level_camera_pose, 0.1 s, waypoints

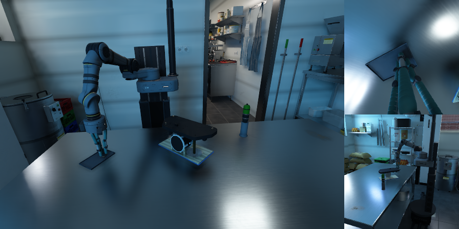R -397 497 745, 0 100 1, 25 -1 97, 17. Base. Camera 512, -2 37 93, 100 5 0
R401624436500600501525499597017 B500500500

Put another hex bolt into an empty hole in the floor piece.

R401624436500600501525499597007 B500499500
